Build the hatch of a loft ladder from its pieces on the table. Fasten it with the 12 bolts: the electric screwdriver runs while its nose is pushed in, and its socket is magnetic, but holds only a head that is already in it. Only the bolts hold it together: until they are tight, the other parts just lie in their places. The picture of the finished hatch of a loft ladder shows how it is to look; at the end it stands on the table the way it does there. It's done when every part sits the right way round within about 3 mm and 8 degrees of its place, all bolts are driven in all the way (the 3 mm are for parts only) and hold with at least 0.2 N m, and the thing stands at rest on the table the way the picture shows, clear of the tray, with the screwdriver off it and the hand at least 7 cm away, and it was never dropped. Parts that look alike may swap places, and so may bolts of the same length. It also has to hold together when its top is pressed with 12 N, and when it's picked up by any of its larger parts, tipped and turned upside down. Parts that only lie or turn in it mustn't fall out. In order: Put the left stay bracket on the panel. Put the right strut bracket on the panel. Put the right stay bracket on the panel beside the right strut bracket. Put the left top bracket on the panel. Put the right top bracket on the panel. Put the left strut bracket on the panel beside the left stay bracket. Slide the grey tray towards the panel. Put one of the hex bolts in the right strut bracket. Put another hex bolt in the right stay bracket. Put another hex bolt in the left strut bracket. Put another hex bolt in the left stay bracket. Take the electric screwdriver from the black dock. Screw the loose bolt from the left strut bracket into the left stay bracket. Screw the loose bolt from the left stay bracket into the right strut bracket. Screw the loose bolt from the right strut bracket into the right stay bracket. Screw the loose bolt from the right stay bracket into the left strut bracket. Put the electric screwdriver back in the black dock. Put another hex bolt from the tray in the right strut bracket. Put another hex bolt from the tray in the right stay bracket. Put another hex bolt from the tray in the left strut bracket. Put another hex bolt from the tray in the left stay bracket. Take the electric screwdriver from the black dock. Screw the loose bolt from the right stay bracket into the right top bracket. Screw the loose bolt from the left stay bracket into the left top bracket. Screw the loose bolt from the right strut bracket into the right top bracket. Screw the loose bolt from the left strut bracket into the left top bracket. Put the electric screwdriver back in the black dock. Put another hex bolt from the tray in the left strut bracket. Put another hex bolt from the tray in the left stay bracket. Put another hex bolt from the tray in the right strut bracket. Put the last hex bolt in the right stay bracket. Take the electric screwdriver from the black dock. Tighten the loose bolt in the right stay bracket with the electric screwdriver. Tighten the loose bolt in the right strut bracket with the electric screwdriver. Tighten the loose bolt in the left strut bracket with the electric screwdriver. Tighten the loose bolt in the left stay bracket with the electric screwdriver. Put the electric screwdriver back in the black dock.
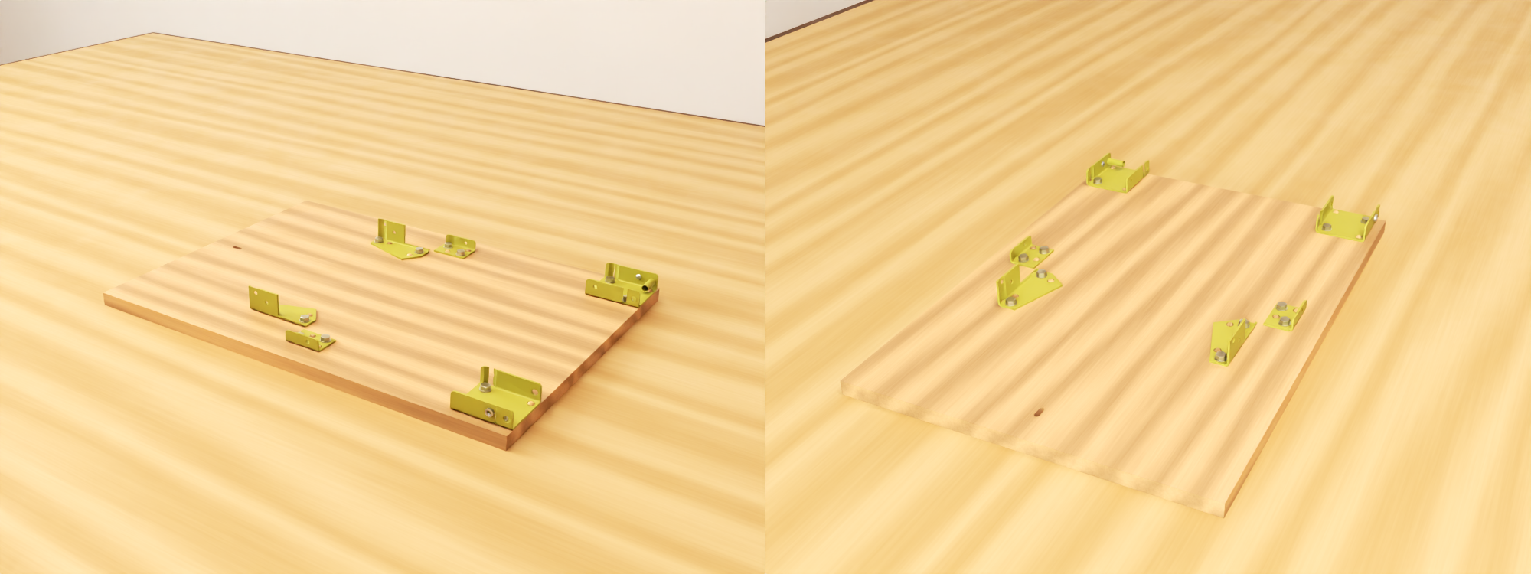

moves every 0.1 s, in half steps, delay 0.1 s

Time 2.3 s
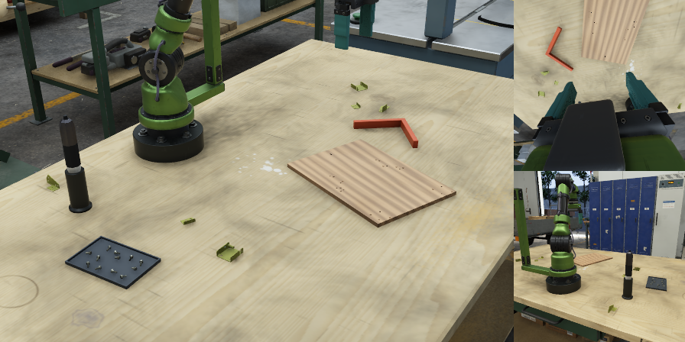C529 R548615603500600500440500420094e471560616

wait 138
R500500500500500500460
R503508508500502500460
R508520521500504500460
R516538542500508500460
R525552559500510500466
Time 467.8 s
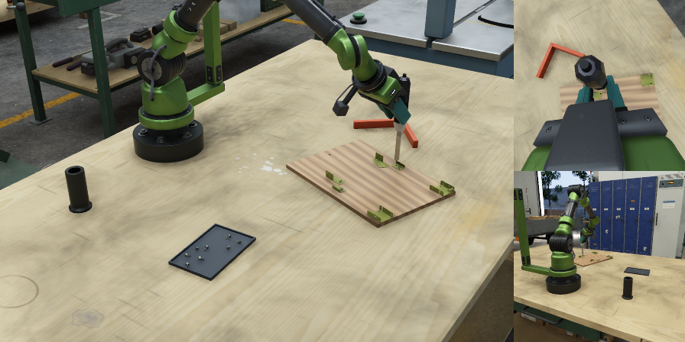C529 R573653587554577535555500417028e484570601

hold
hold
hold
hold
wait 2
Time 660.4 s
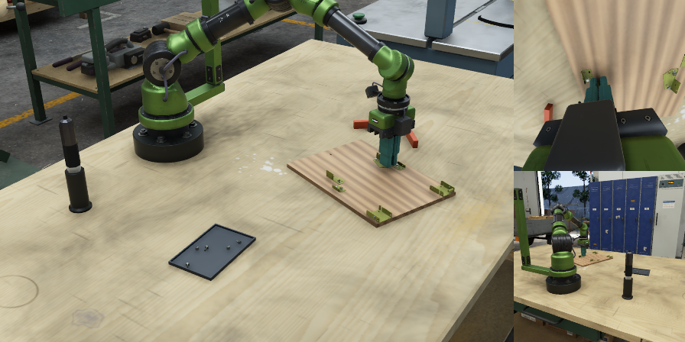C529 R568682586500600500416500447006e509594626

R500506500
hold
R500508500
R500506500
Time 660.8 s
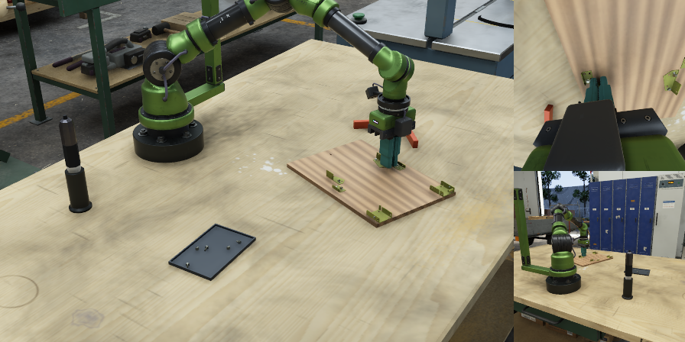C529 R568682586500600500416500446006e509594626

hold
hold
hold
hold
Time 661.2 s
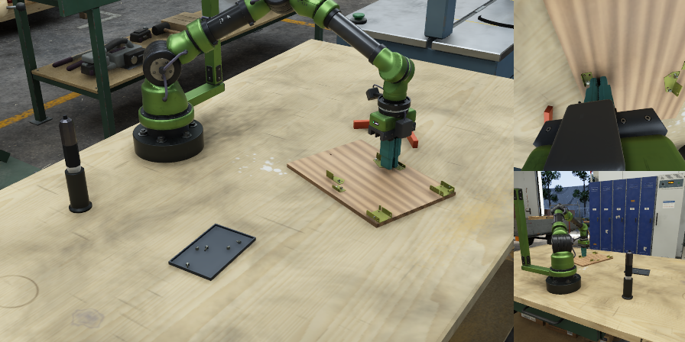C529 R568683585500600500416500446006e509594626

hold
hold
hold
hold
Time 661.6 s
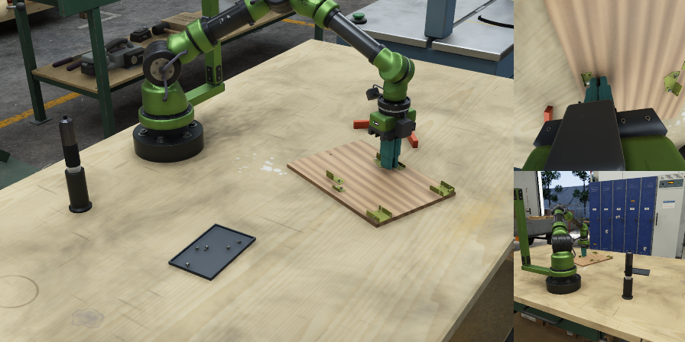C529 R568683585500600500416500446006e509594626

hold
hold
hold
hold
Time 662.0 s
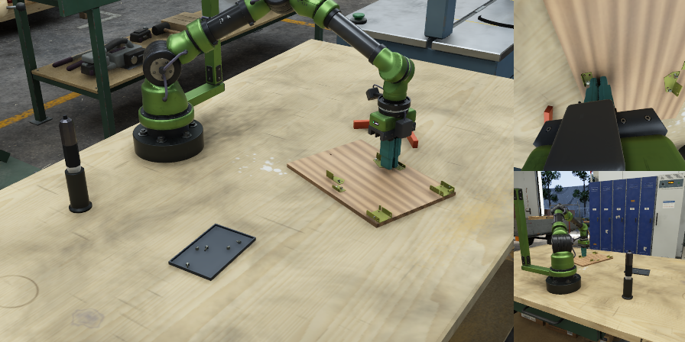C529 R568683585500600500416500446006e509594626

hold
hold
hold
hold
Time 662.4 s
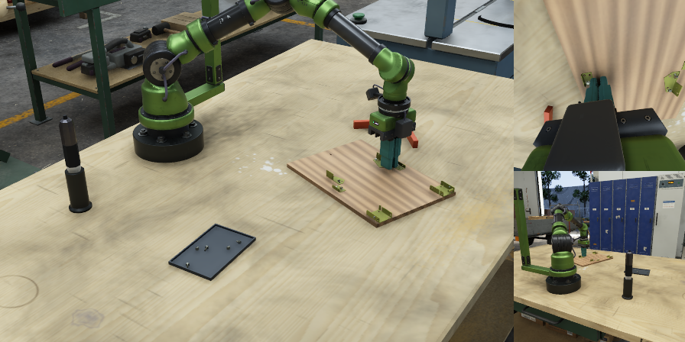C529 R568683585500600500416500446006e509594626

hold
hold
hold
hold
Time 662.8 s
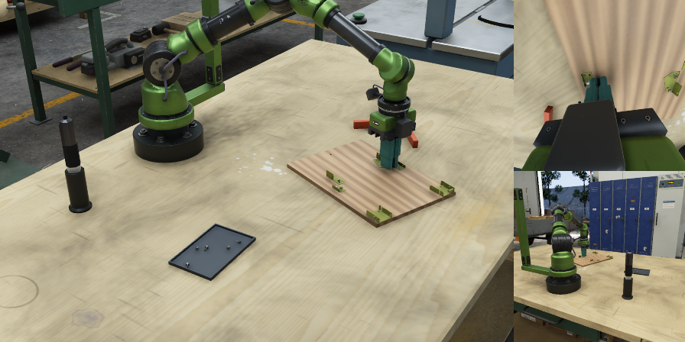C529 R568683585500600500416500446006e509594626

hold
hold
hold
hold
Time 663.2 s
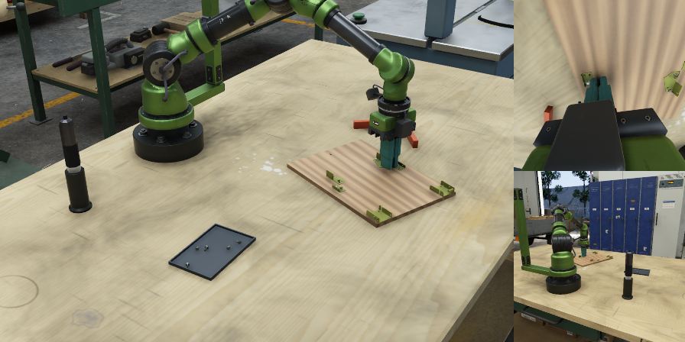C529 R568683585500600500416500446006e509594626

hold
hold
hold
R499500501501500501515
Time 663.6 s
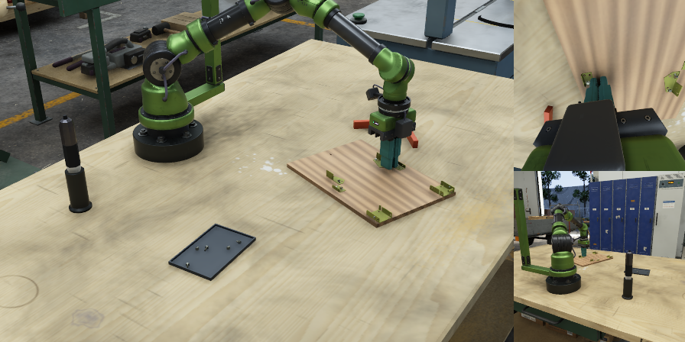C529 R568683585500600500416500446006e509594626

R499500501501500501505
hold
hold
hold
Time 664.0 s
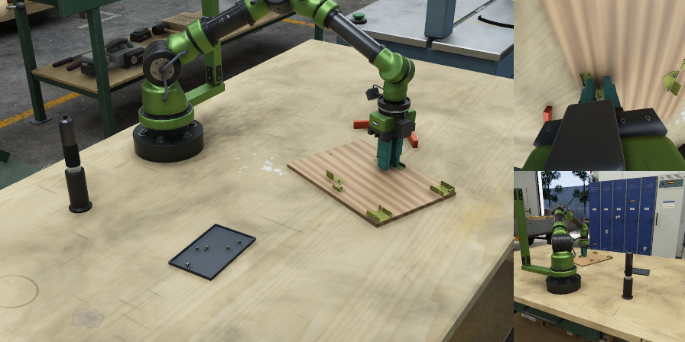C529 R568683585499600500415499447021e509595626

R500498500
R500492500e500500508
R500484500
R493478490499502499500
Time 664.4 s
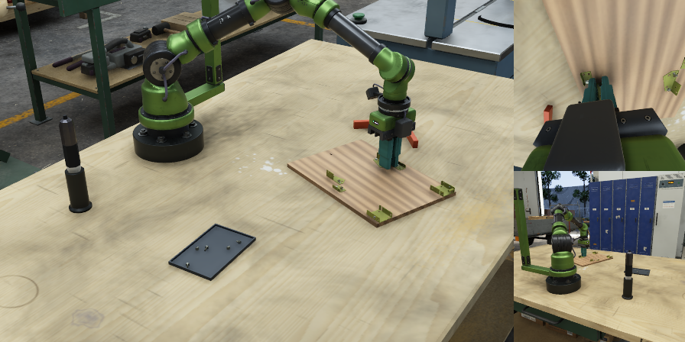C529 R568682585500600500415500447011e509595626

R481470477499506499500
R466468457497512500500
R453472439496516499500
R441482428494518497500
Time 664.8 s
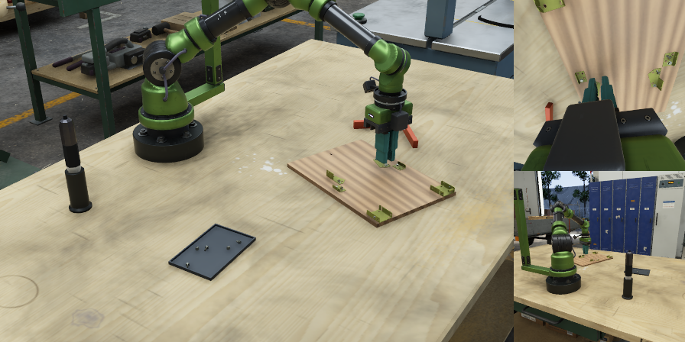C529 R564676580500600499413500451011e507590626

R434492421494520497500
R430496420494522497500
R428496422494522497500e489486479
R427498426494520500500
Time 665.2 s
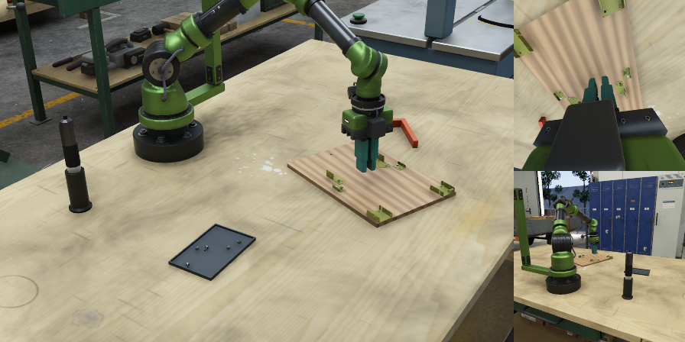C529 R550673564502600495407500464011e503584621

R426500430494520500500
R421502432493522499500
R419502432493522499500
R419498435494520500500
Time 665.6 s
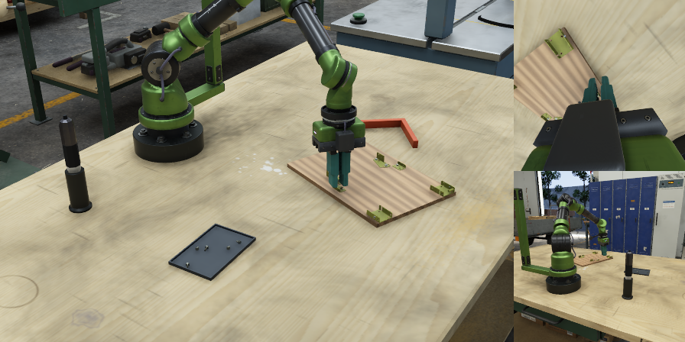C529 R533673548502599490402500480011e500581616

R417498436494520500500
R416498438493520499500e491496472
R415496439493522499500
R413496443493522502500
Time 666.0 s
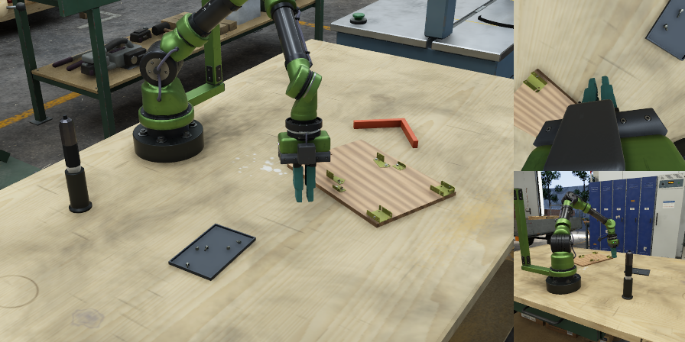C529 R515673534501599485400500495011e497579609

R410496443493522502500
R408500446494522500500
R409500448493522502500
R411504452493522502500
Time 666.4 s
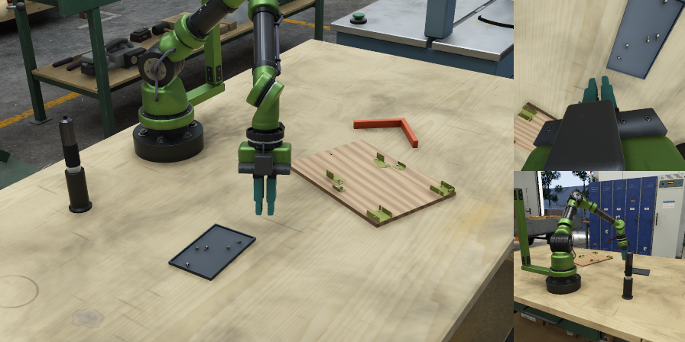C529 R495673521498598481401500512011e494579601

R409512456494522503500
R417518463494520503500e494516459
R431524471494516500500
R451522482496510502500
